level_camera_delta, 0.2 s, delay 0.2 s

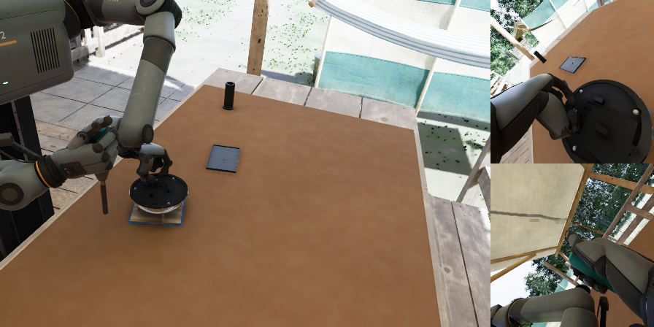R -219 395 703, 44 -32 84, 84 -17 -51, 0, tips 69 94 78, 24 36 85, 6 25 70, -12 22 62. L -178 648 873, 7 100 3, -48 6 -87, 3, tips 17 -32 107, 25 -60 109, 6 -44 75, -13 -40 66. Base. Camera 1478, 6 55 83, 99 -10 0

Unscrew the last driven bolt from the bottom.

R500499501499500500500t497501501i500499494m500501495r500502495 L500503500500500500500t500500500i500500500m500500499r500500500
